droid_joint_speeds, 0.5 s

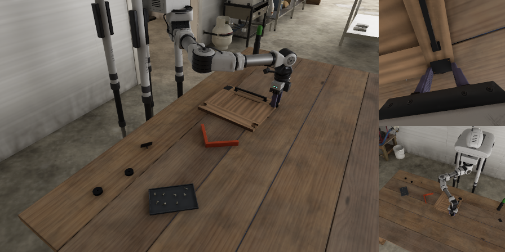R joints 44 87 -91 93 -93 89 -127, 787 20 27, 0 0 -100, 8 100 0, 46. Torso joints 558. Base. Camera 1027 -1084 672, -44 66 -60, 83 56 0

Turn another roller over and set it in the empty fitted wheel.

[0.00, 0.00, 0.00, 0.00, 0.00, 0.00, 0.00, 0.45, 0.000, 0.000, 0.000, 0.000]
